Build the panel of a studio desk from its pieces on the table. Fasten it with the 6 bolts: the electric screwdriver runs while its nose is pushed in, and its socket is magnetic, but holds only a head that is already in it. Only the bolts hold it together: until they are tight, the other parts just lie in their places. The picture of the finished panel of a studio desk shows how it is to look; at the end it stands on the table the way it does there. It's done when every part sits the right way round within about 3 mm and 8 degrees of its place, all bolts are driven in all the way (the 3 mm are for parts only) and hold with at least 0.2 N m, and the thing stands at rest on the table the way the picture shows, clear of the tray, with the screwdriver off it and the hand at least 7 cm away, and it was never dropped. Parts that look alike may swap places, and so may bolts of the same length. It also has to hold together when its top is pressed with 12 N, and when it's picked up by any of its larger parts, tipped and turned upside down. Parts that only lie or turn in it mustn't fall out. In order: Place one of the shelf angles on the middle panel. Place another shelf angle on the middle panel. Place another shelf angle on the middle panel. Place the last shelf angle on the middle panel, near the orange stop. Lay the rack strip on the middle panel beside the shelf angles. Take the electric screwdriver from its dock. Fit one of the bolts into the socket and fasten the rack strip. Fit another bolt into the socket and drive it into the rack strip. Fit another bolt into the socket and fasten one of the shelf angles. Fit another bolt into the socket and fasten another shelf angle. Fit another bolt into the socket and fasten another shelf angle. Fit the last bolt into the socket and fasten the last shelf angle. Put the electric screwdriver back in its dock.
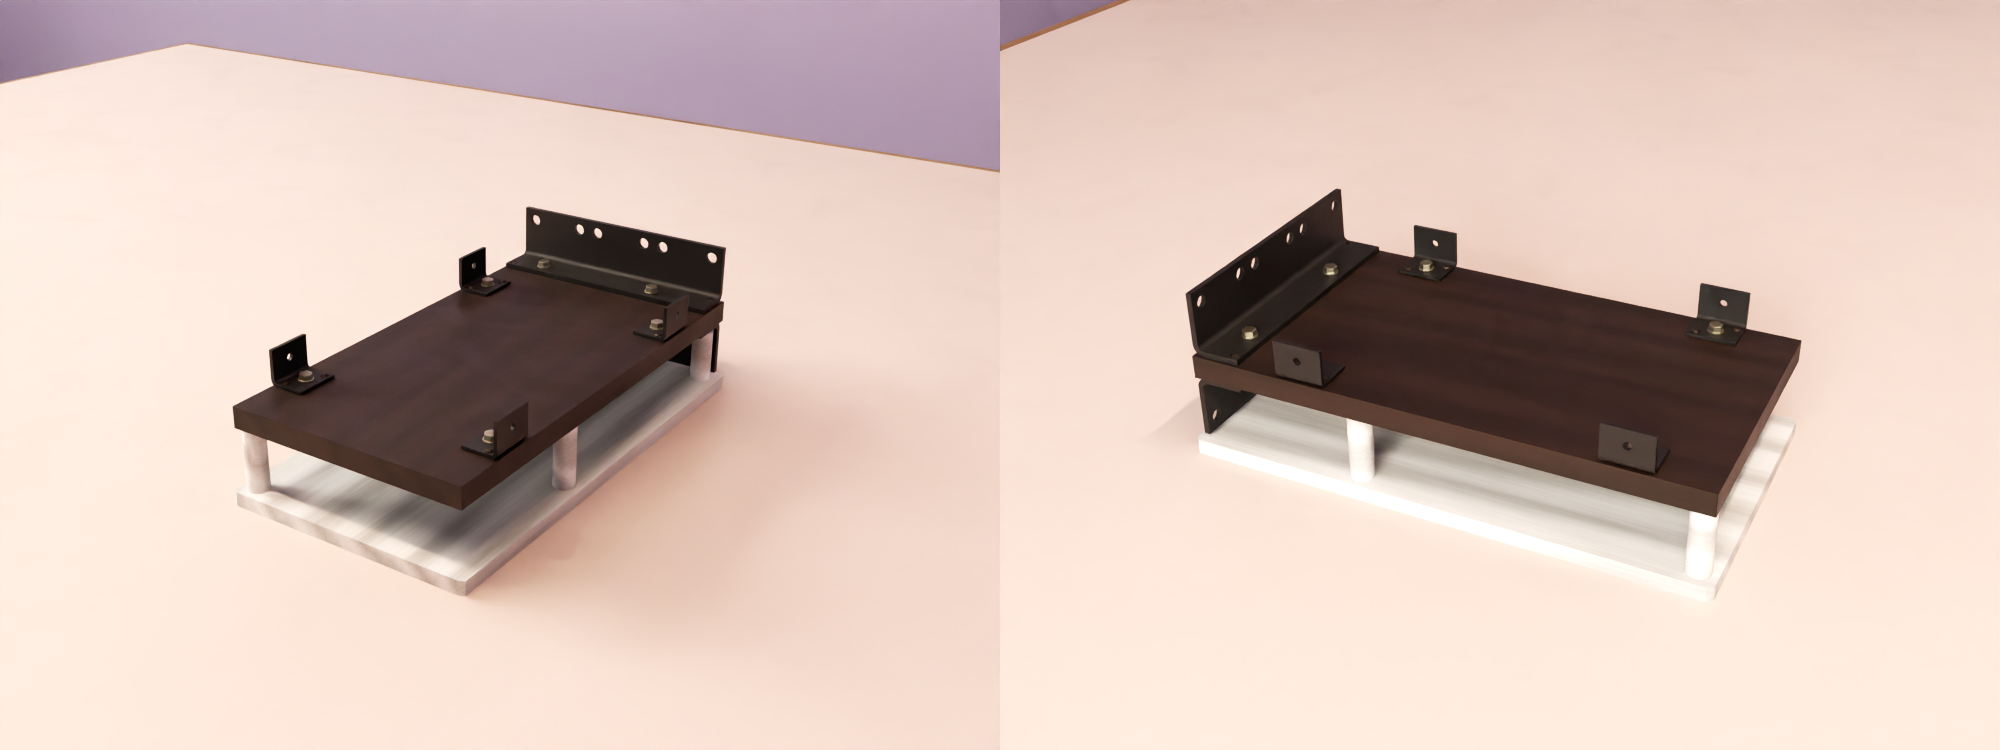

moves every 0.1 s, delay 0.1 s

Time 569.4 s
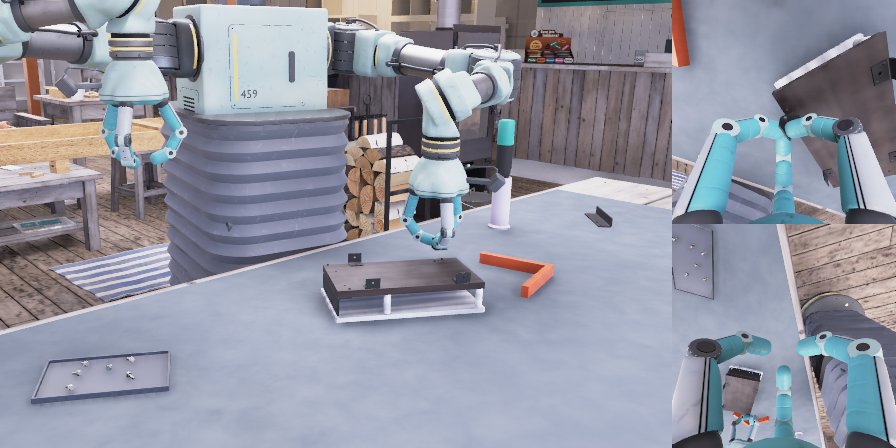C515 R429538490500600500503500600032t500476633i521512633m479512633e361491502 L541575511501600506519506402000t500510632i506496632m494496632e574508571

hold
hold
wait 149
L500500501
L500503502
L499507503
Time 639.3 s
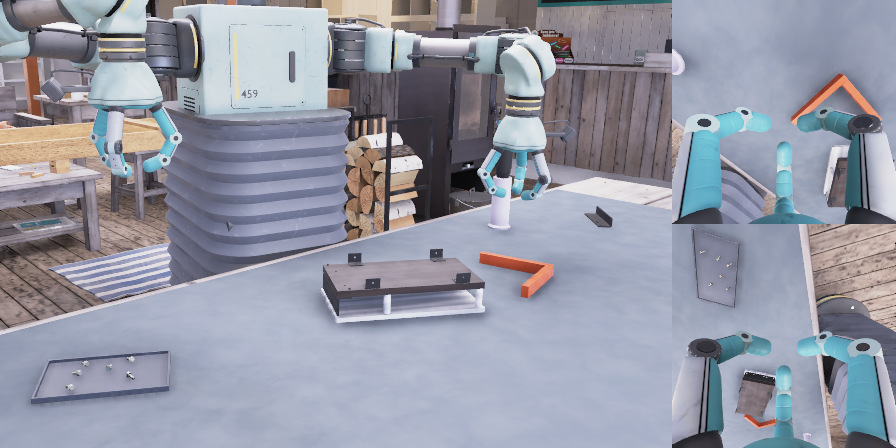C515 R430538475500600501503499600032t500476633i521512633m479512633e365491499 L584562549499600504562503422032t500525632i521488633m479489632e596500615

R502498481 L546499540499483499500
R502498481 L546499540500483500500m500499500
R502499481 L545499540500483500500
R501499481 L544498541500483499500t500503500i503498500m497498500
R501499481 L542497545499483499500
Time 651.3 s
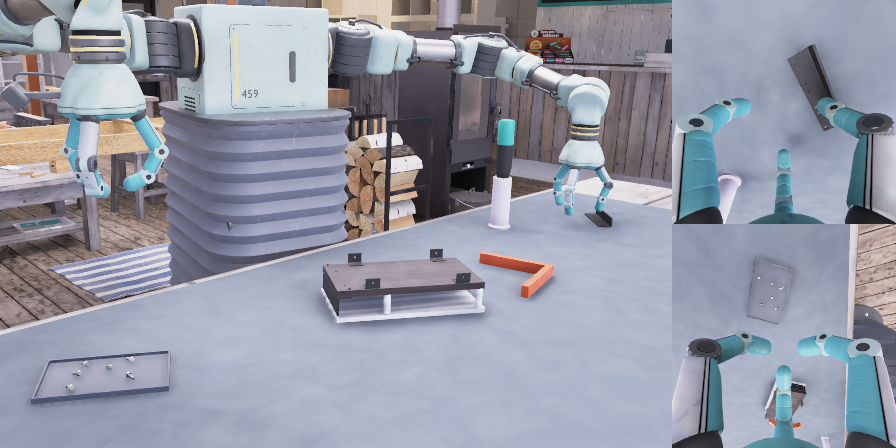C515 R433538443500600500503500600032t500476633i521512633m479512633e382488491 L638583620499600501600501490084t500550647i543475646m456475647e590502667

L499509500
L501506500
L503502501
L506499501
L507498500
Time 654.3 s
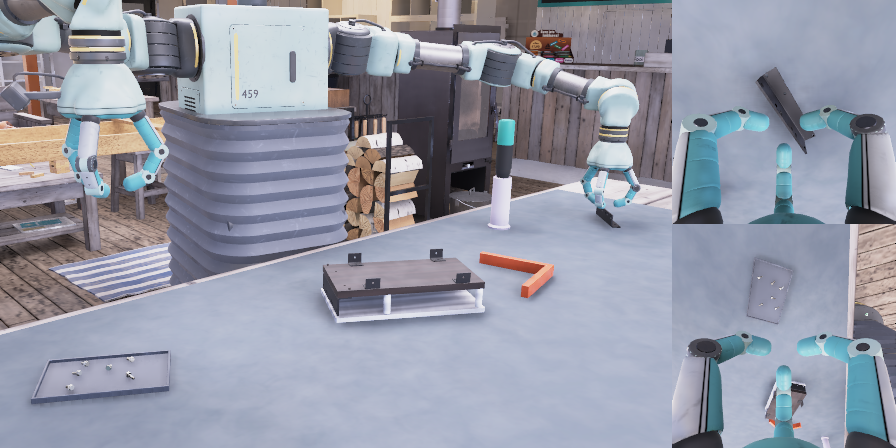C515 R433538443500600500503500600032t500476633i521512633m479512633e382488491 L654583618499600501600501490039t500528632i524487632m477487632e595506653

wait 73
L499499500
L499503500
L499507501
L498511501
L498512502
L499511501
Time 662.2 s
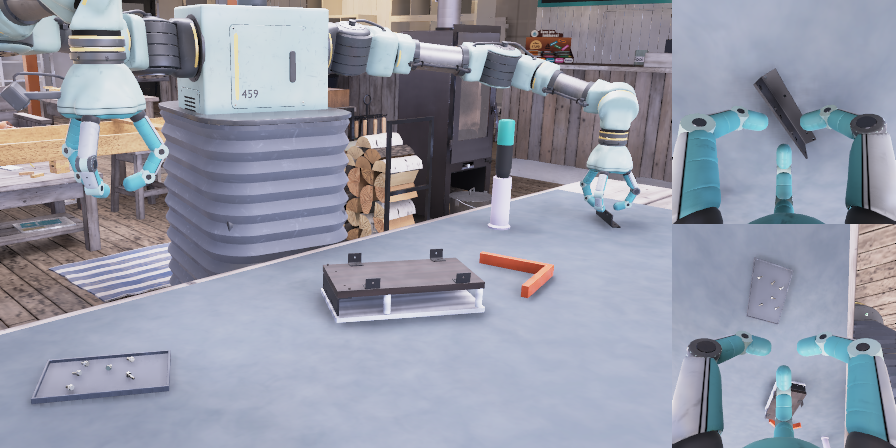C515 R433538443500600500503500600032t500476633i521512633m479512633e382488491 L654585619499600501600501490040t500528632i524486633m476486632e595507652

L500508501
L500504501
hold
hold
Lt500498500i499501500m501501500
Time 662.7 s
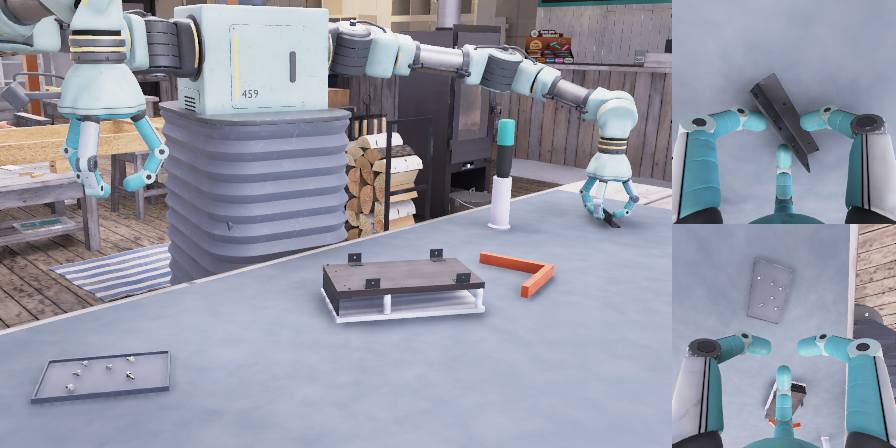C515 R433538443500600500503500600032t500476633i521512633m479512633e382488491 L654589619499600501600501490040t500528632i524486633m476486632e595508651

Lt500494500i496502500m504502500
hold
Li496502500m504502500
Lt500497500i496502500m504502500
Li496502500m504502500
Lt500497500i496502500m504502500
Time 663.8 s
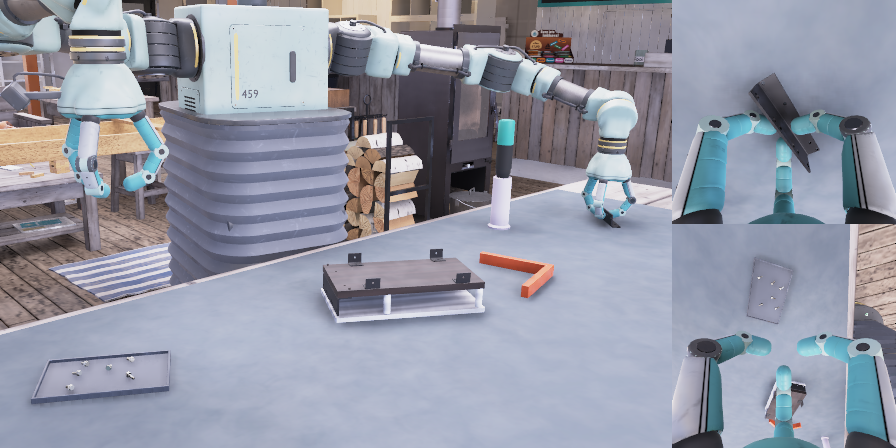C515 R433538443500600500503500600032t500476633i521512633m479512633e382488491 L654589619499600501600501490016t500517633i514492633m487492632e595508651

Lt500496500i495502500m504502500
Lt500496500i495503500m499500500
Lt500495500i495503500
Lt500495500i500501499m498499500
Lt500498498i496503496m505503497
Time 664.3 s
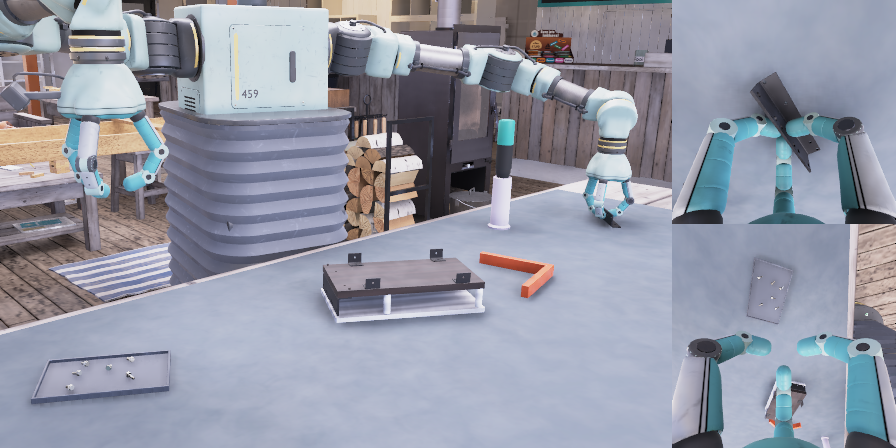C515 R433538443500600500503500600032t500476633i521512633m479512633e382488491 L654589619500600501600501490006t500511633i507495634m489494633e595508651

Lt500494494i490508490m512507492
Lt500489490i484511484m517510486
Lt500488490i485510486m514509489
Lm514509488
hold
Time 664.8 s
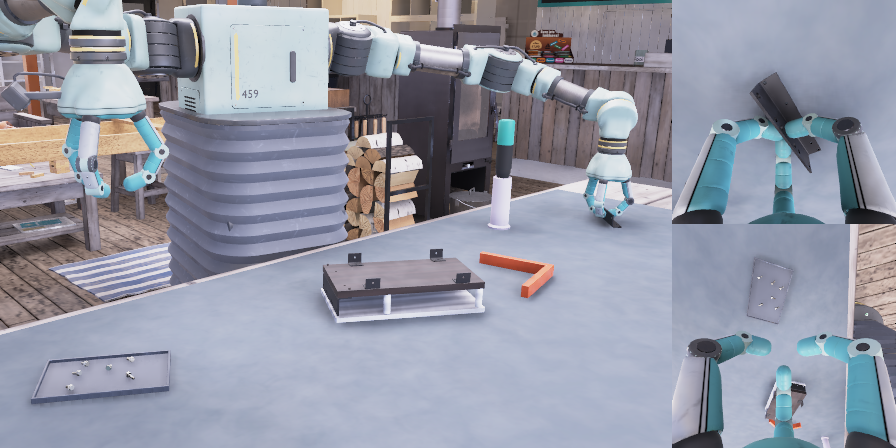C515 R433538443500600500503500600032t500476633i521512633m479512633e382488491 L654589619499600501600501490001t500510632i505495631m493495630e595508651

hold
hold
hold
Li486510487
hold
hold
hold
hold
hold
hold
hold
hold
hold
hold
hold
Lt500487491i486511487
hold
hold
hold
hold
hold
Li486511486
hold
hold
hold
hold
Lt500487490
hold
hold
hold
hold
hold
hold
hold
hold
hold
hold
hold
hold
hold
hold
hold
hold
hold
hold
hold
hold
hold
hold
hold
hold
hold
hold
hold
hold
hold
hold
Li487511487
hold
hold
hold
hold
hold
hold
hold
hold
hold
Li487512487
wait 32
Lt500487489
hold
hold
hold
hold
hold
hold
hold
hold
hold
hold
hold
hold
hold
hold
hold
hold
hold
hold
hold
Li488512487
hold
hold
hold
hold
hold
hold
hold
hold
hold
hold
hold
hold
hold
hold
hold
hold
hold
hold
L498494500
L498488500
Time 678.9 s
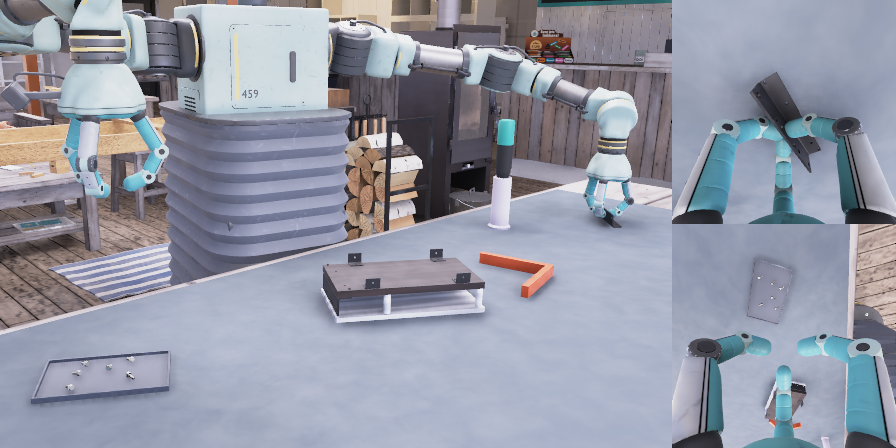C515 R433538443500600500503500600032t500476633i521512633m479512633e382488491 L654589619499600501600501490000t500510632i505496631m493495631e595508651

L498479500
L498469501
L496462499
L492457495
L485455487
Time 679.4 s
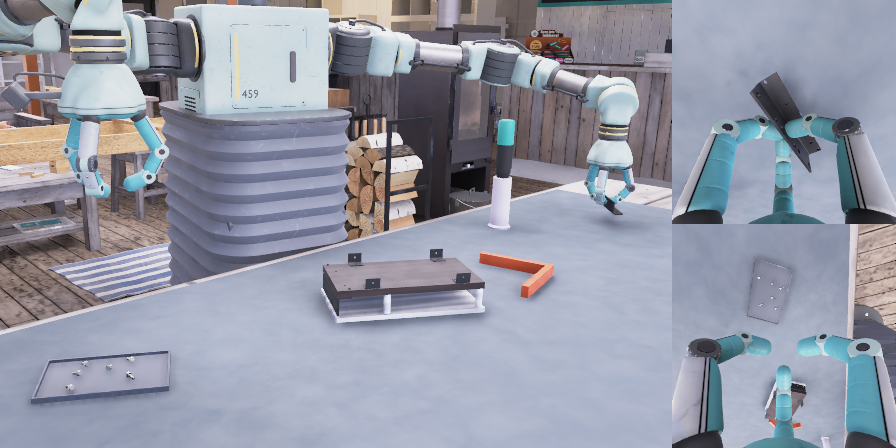C515 R433538443500600500503500600032t500476633i521512633m479512633e382488491 L653580619500600500600500490000t500510632i505496631m493495631e594505654

L478455479500499500500
L472462469
L467475459500498501500e502492493
L464487453500498501500
L462495450500497501500
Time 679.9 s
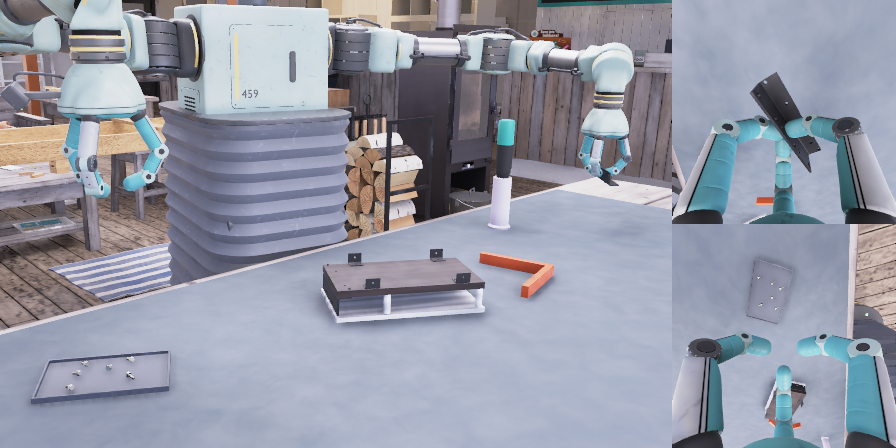C515 R433538444500600500503500600032t500476633i521512633m479512633e382488491 L644563608500600500600500492000t500510632i505496631m493495631e594499658

L461498450500497501500
L461498450
L461497450499498500500i488513488
L460497452499497500500e505500470
L458498454
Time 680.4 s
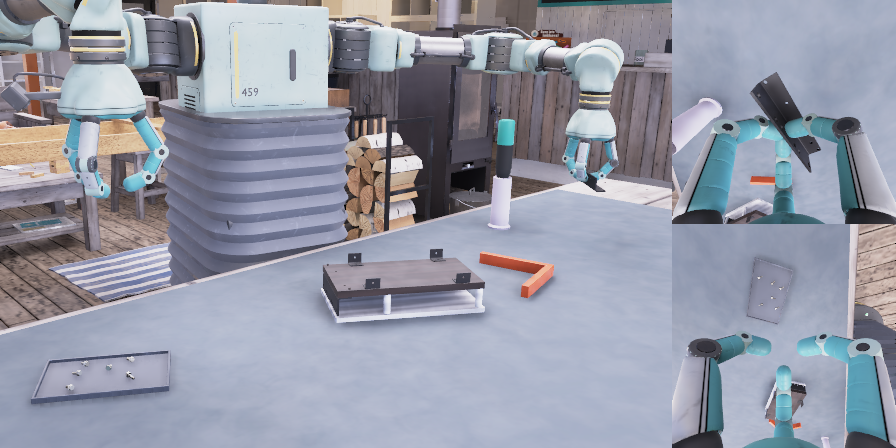C515 R433538443500600500503500600032t500476633i521512633m479512633e382487491 L627562585499600501600501496000t500510632i505496631m493495631e596500648

L457498457500497501500
L455500459500497501500
L454499461500497501500
L452498463499498501500e501502467
L449498465499498501500
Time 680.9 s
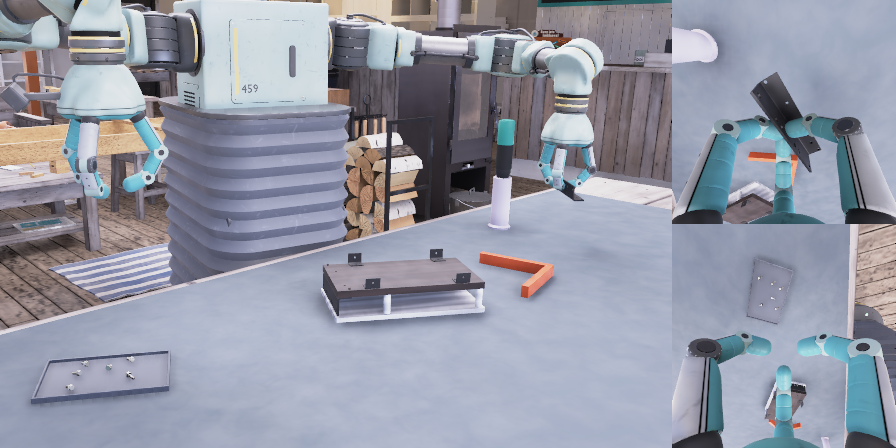C515 R433538443500600500503500600032t500476633i521512633m479512633e381487491 L608563566499600501600501500000t500510632i505496632m493496631e597501635

L448498466499497501500
L447498465500497500500
L447498465500497500500
L447498465500497501500
L449498466
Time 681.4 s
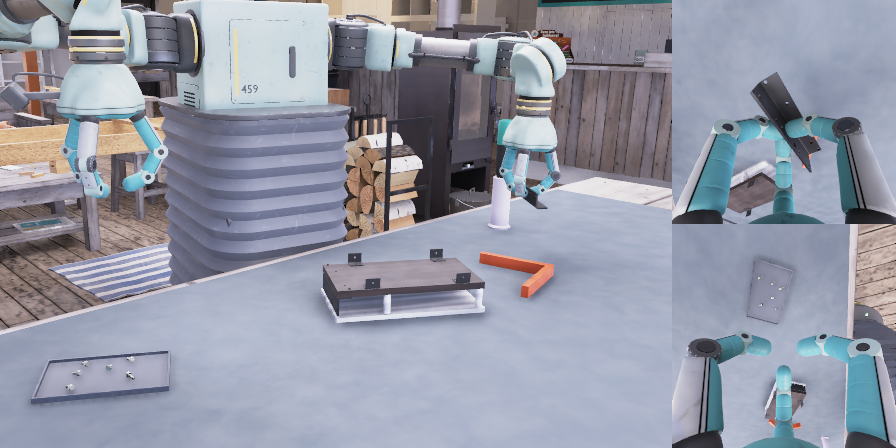C515 R433538443500600500503500600032t500476633i521512633m479512633e381487491 L585562550498600501600502504000t500510632i505496632m493496631e596502619

L449498466500498501500
L449499466499498501500
L450499465499497501500
L450498465500497501500
L450497466500497500500
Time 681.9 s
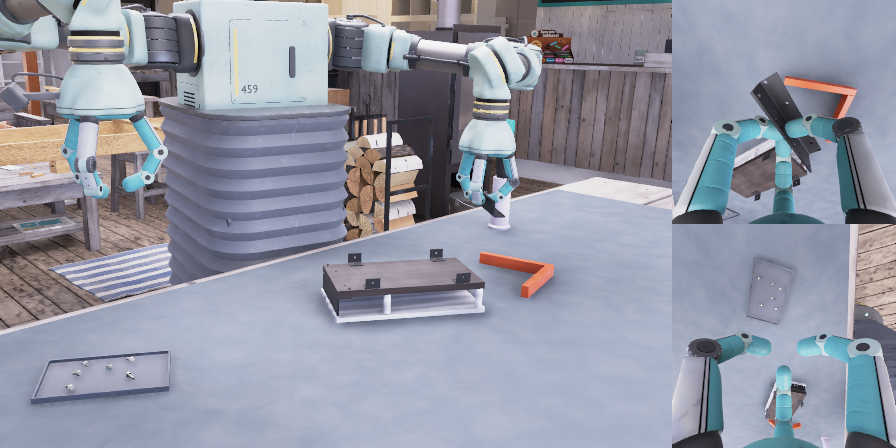C515 R433538443500600500503500600032t500476633i521512633m479512633e381487491 L562562533497600500600503508000t500510632i505496632m493496631e591505599

L449497467500497500500e474501450
L448499468499497500500
L448499468
L449497467499498501500
L450497466499497501500
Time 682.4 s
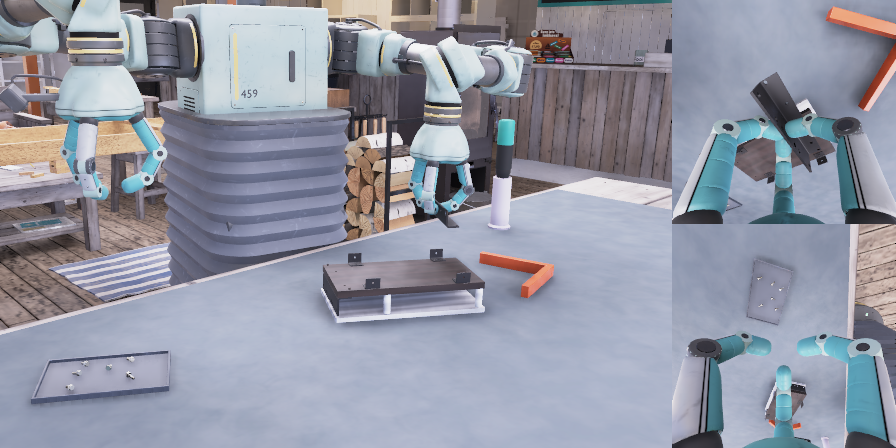C515 R433538443500600500503500600032t500476633i521512633m479512633e381488491 L539563518497600500599503513000t500510632i505496632m493496631e579507577

L450498467
L450499467500497501500
L451498467
L454500468499497500500
L458503471499498500500
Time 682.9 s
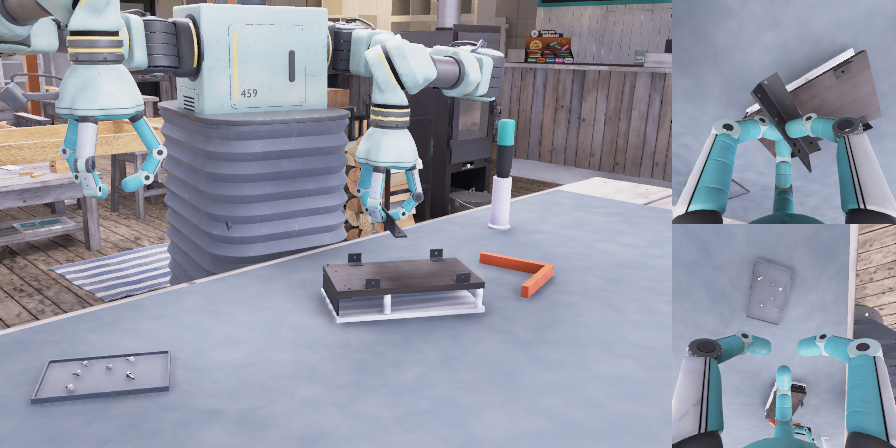C515 R433538443500600500503500600032t500476633i521512633m479512633e381488491 L517562502496600501598504517000t500510632i505496632m493496631e561507559

L465509477499498500500
L473513482
L480516487
L485518489
L489519491
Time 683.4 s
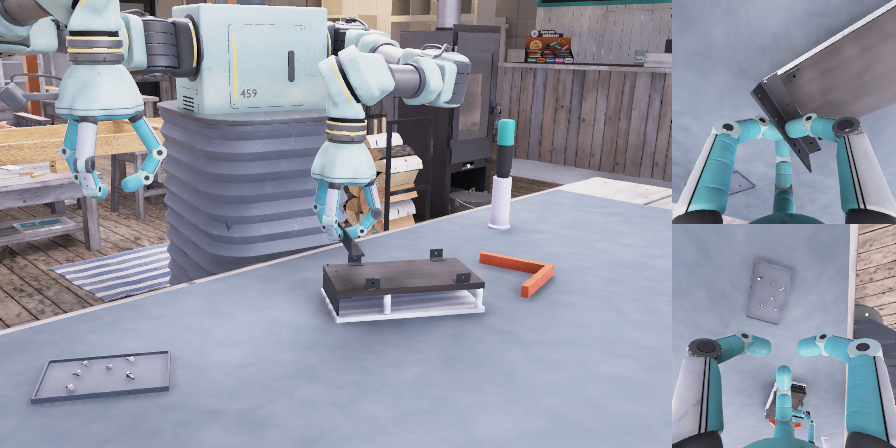C515 R433538443500600500503500600032t500476633i521512633m479512633e381488491 L501567491496600500598504519000t500510632i505496632m493496631e545509549

L492517493
L494512496
L497505499
hold
hold
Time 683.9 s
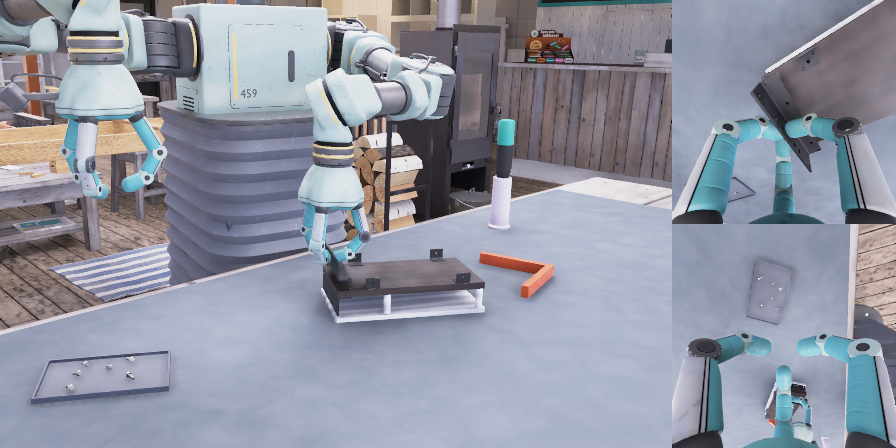C515 R433538443500600500503500600032t500476633i521512633m479512633e381487491 L497574488496600500598504519000t500510632i505496632m493496631e539513547

hold
hold
hold
hold
hold
hold
hold
hold
hold
hold
hold
hold
hold
hold
hold
hold
hold
hold
Li489513488
hold
hold
hold
hold
hold
hold
hold
hold
hold
hold
hold
hold
hold
hold
hold
hold
hold
hold
hold
hold
hold
Lt499487489
Lt499487489
Lt499487489
Lt499487489i489514488
Lt499487489
hold
hold
Lt499486489
Lt499486489
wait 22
Lt499486489
Lt499486489
Lt499486489
Lt499486489
Lt499486489
Lt499486489
Lt499486489
Lt499486489
Lt499486489
Lt499486489
Lt499486489
Lt499486489
Lt499486489
Lt499486489
Lt499486489
Lt499486489
Lt499486489
Lt499486489
Lt499486489
Lt499486489
Lt499486489
Lt499486489
Lt499486489
Lt499486489
Lt499486489
Lt499486489
Lt499486489
Lt499486489
Lt499486489
Lt499486489
Lt499486489
Lt499486489
Lt499486489
Lt499486489
Lt499486489
Lt499486489
Lt499486489
Lt499486489
Lt499486489
Lt499486489
Lt499486489
Lt499486489
Lt499486489
Lt499486489
Lt499486489
Lt499486489
Lt499486489
Lt499486489
Lt499486489
Lt499486489
Lt499486489
Lt499486489
Lt499486489
Lt499486489
Lt499486489
Lt499486489
Lt499486489
Lt499486489
Lt499486489
Lt499486489i490514488
Lt499486489
Lt499486489
Lt499486489
Lt499486489
Lt499486489
Lt499486489
Lt499486489
Lt499486489
Lt499486489
Lt499486489
Lt499486489
Lt499486489
Lt499486489
Lt499486489
Lt499486489
Lt499486489
Lt499486489
Lt499486489
Lt499486489
Lt499486489
Lt499486489
Lt499486489
Lt499486489
Lt499486489
Lt499486488
Lt499486488
Lt499486489
Lt499486489
Lt499486489
Lt499486488
Lt499486488
Lt499486488
Lt499486488
Lt499486488
Lt499486488
Lt499486488
Lt499486488
Lt499486488
Lt499486488
Lt499486488
Lt499486488
Lt499486488
Lt499486488
Lt499486488
L500501502t499486488
L501505502t499486488
L501507502499499500500t499486488
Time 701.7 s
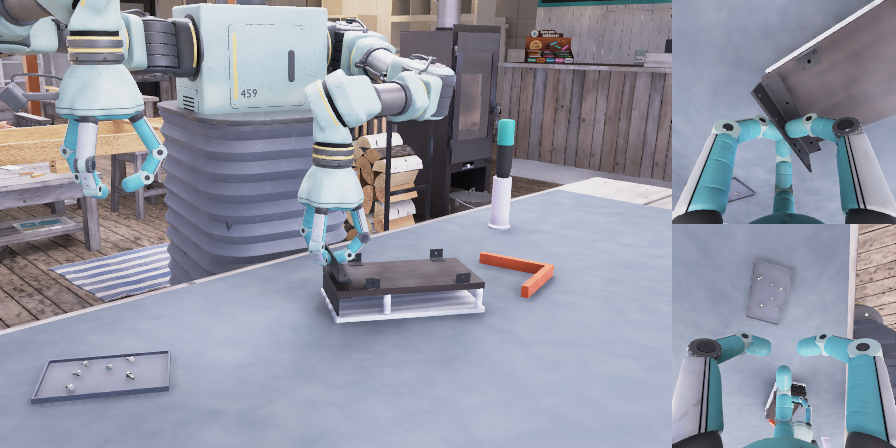C515 R433538443500600500503500600032t500476633i521512633m479512633e381487491 L497575488496600500598504519000t500510632i505496632m493496631e539514547

L501506502t499486488
L501503502t499486488
L500501502t499486488
L500500501t499486488
L500500501t499486488
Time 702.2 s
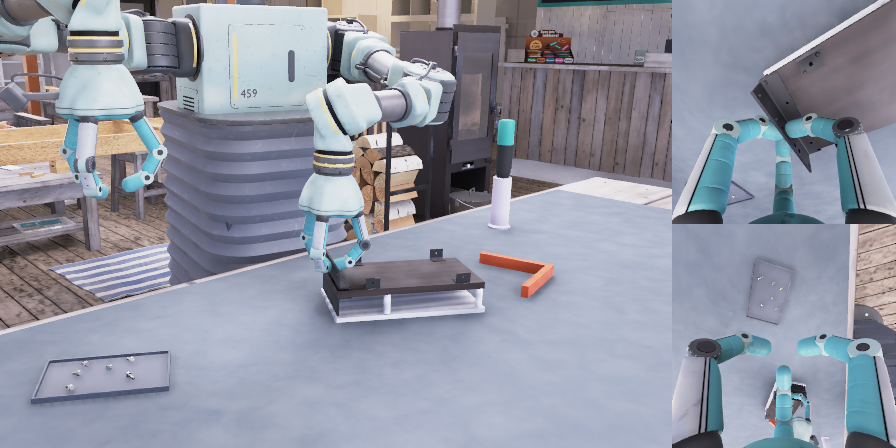C515 R433538443500600500503500600032t500476633i521512633m479512633e381487491 L498577488496600499598504520000t500510632i505496632m493496631e539516548

L500500501t499486488
L500500502t499486488
L500500502t499486488
L500501502t499486488
Lt499486488
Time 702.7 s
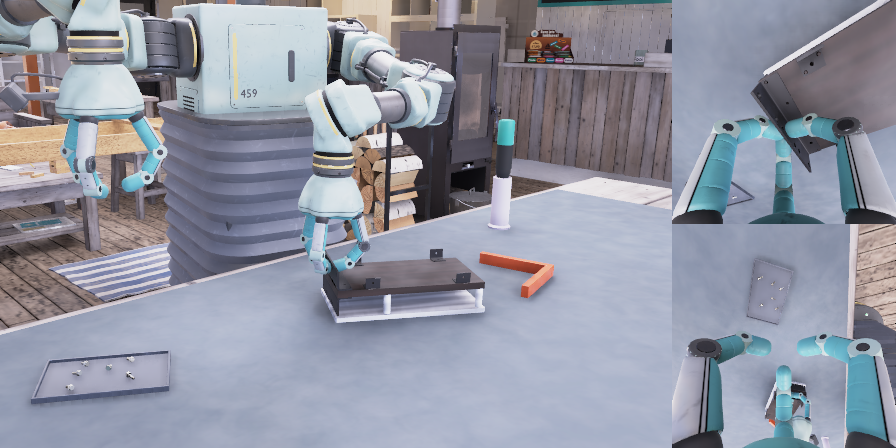C515 R433538443500600500503500600032t500476633i521512633m479512633e381488491 L498578488496600499598504520000t500510632i505496632m493496631e539516548

Lt499486489
Lt499486489
Lt499486489
Lt499486489
Lt499486489
Lt499486489
Lt499486489
Lt499486489
Lt499486489
Lt499486489
Lt499486489
Lt499486489
Lt499486489
Lt499486489
Lt499486489
Lt499486489
Lt499486489
Lt499486489
Lt499486489
Lt499486489
Lt499486489
Lt499486489
Lt499486489
Lt499486489
Lt499486489
Lt499486489
Lt499486489
Lt499486489
Lt499486489
Lt499486489
Lt499486489
Lt499486489
Lt499486489
Lt499486489
Lt499486489
Lt499486489
Lt499486489
Lt499486489
Lt499486489
Lt499486489
Lt499486489
Lt499486489
Lt499486489
Lt499486489
Lt499486489
Lt499486489
Lt499486489
Lt499486489
Lt499486489
Lt499486489
Lt499486489
Lt499486489
Lt499486489
Lt499486489
Lt499486489
Lt499486489
Lt499486489
Lt499486489
Lt499486489
Lt499486489
Lt499486489
Lt499486489i491514489
Lt499486489
Lt499486489
Lt499486489
Lt499486489
Lt499486489
Lt499486489
Lt499486489
Lt499486489
Lt499486489
Lt499486489
Lt499486489
Lt499486489
Lt499486489
Lt499486489
Lt499486489
Lt499486489
Lt499486489
Lt499486489
Lt499486489
Lt499486489
Lt499486489
Lt499486489
Lt499486489
Lt499486489
Lt499486489
Lt499486489
Lt499486489
Lt499486489
Lt499486489
Lt499486489
Lt499486489
Lt499486489
Lt499486489
Lt499486489
Lt499486489
L500501502t499486489
Lt499486489
Lt499486489
Lt499486489
Lt499487489
Lt499487489
Lt499486489
Lt499486489
Lt499486489
Lt499486489
Lt499486489
Lt499486489
Lt499486489
Lt499486489
Lt499486489
Lt499486489
Lt499486489
Lt499486489
Lt499486489
Lt499486489
Lt499486489
Lt499486489
Lt499486489
Lt499486489
Lt499486489
Lt499486489
Lt499486489
Lt499486489
Lt499486489
Lt499486489
Lt499486489
Lt499486489
Lt499486489
Lt499486489
Lt499486489
Lt499486489
Lt499486489
Lt499486489
Lt499486489
Lt499486489
Lt499486489
Lt499486489
Lt499486489
Lt499486489
Lt499486489
Lt499486489
Lt499486489
Lt499486489
Lt499486489
Lt499486489
Lt499486489
Lt499486489
Lt499486489
Lt499486489
Lt499486489
Lt499486489
Lt499486489
Lt499486489
Lt499486489
Lt499486489
Lt499486489
Lt499486489
Lt499486489
Lt499486489
Lt499486489
L500500502t499493495i494506495m507504494
L500499502t500501500i499500500m501500500
L500498502t500502500i501499500m499499500
Lt500503500i503499500m498499500
Lt500504500i503498500m497498500
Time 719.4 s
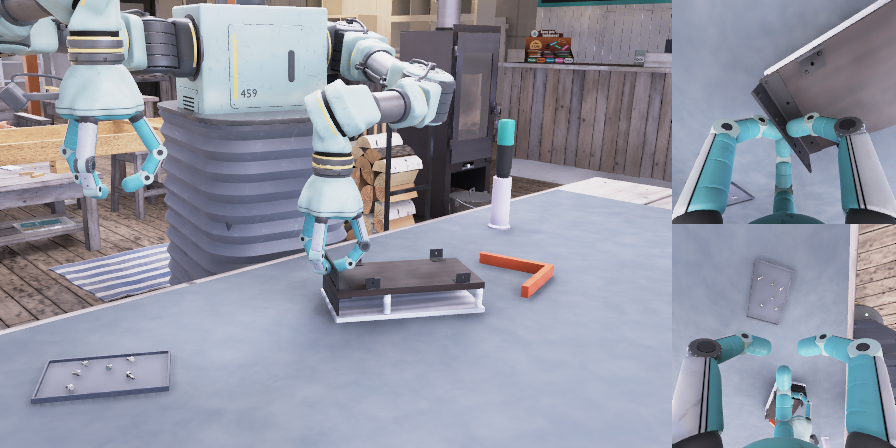C515 R433538443500600500503500600032t500476633i521512633m479512633e382488491 L497578488496600499598504520003t500512632i506495632m492495632e539516548

hold
Lt500501500i504498500m497499500
Li504498500m498499501
L501498502t500504500i507497500m494497501
L501496502t500504500
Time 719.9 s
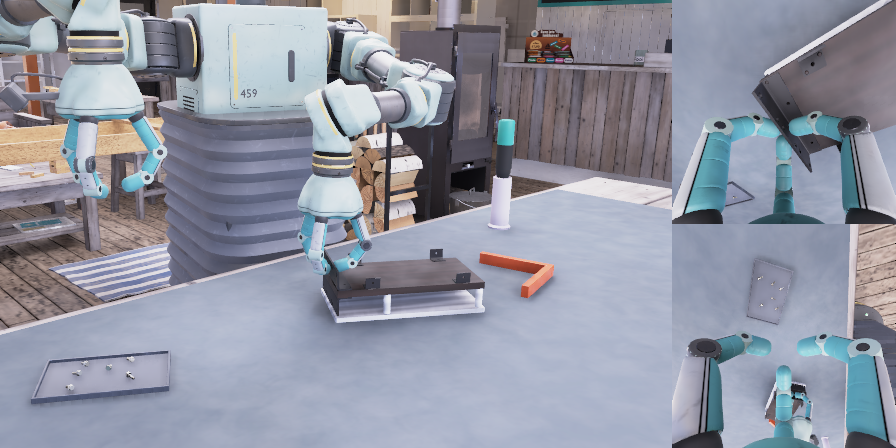C515 R433538443500600500503500600032t500476633i521512633m479512633e381487491 L497578488496600499598504520011t500515632i511493632m489493632e539516548

L501495502t500507500i508496500m492496500
L500495501t500506500i507496500m494496500
L500495501m495497500
L500494501
L500493502
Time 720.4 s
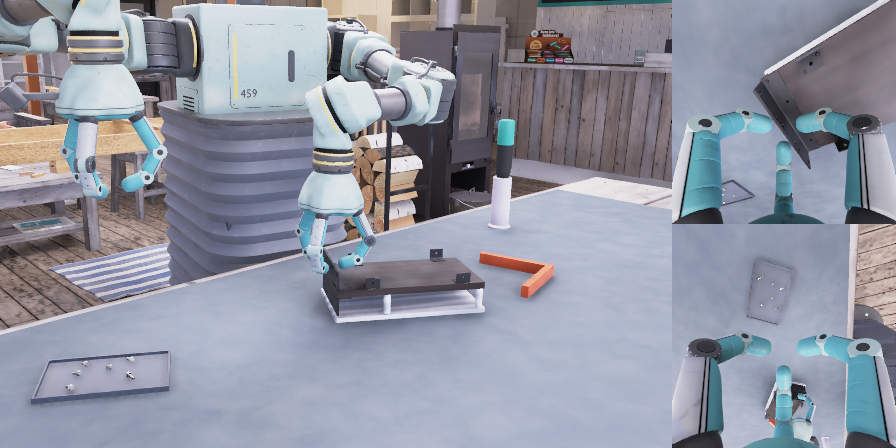C515 R433538443500600500503500600032t500476633i521512633m479512633e381487491 L498576488496600499598504520031t500524632i520488632m480488632e539515548

L500491502
L501492501
hold
hold
hold
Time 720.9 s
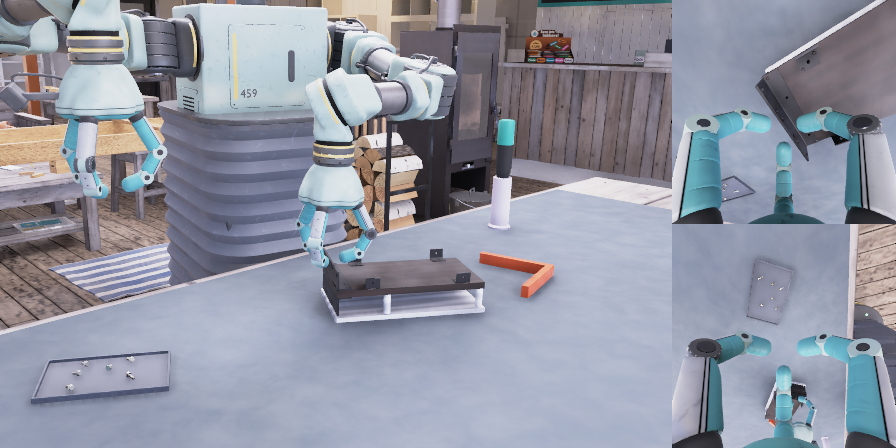C515 R433538443500600500503500600032t500476633i521512633m479512633e381487491 L498574488496600499598504520032t500524632i521488632m479488632e539513547

hold
hold
hold
hold
hold
hold
hold
hold
L500498502
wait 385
L500495502
L501489502
L505478507
L512469514500501500500
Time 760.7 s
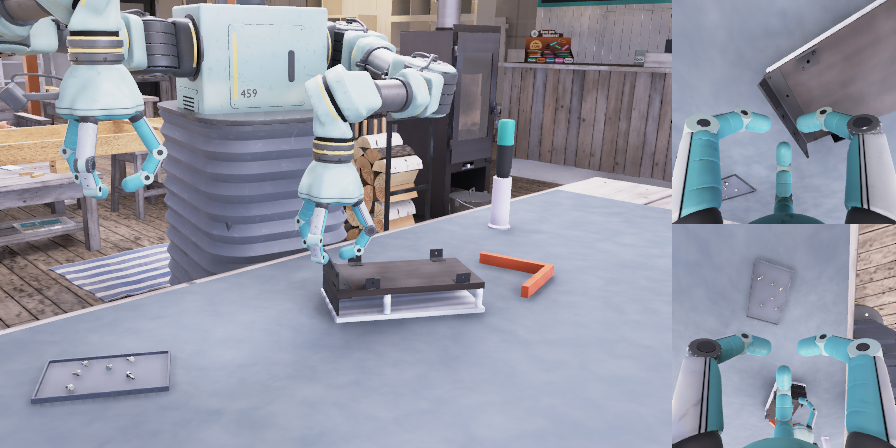C515 R433538443500600500503500600032t500476633i521512633m479512633e381488491 L498572488496600499598504520032t500524632i521488632m479488632e540513547

L521463524500505500500
L529464533500510500500
L534469539500515500500
L536475540500519499500
L536479540500521499500e540487528
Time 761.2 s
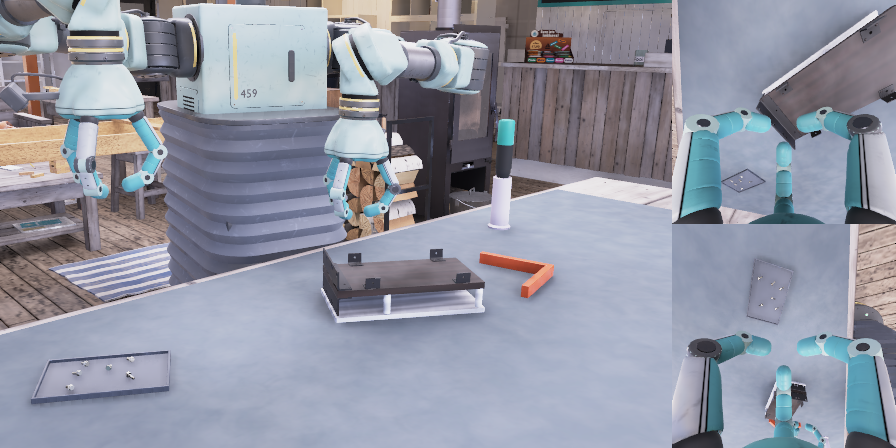C515 R433538443500600500503500600032t500476633i521512633m479512633e381487491 L509557500496600499600504507032t500524632i521488632m479488632e554504554

L535480539500522499500
L535480539500522499500
L534479538500523499500
L534480538500523499500
L534481538500522499500
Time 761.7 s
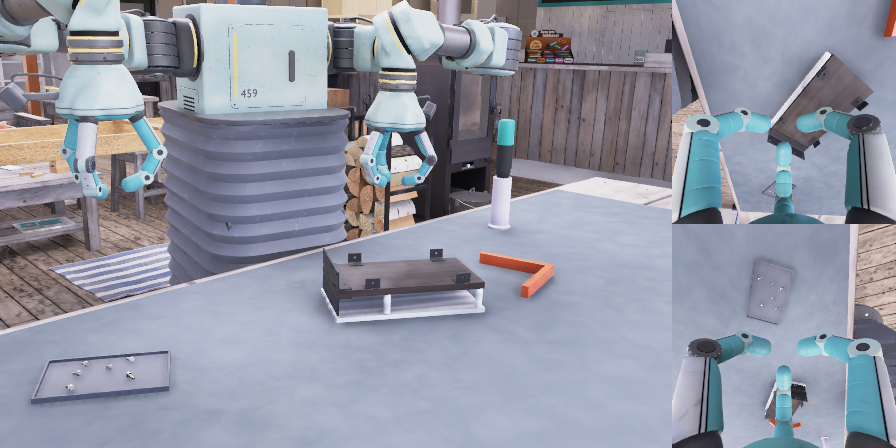C515 R433538443500600500503500600032t500476633i521512633m479512633e381488491 L524549517497600499596502473032t500524632i521488632m479488632e572497568

L534481538500522499500
L534480538501522499500
L534479537501522499500
L534480538501522499500
L534480539500522499500
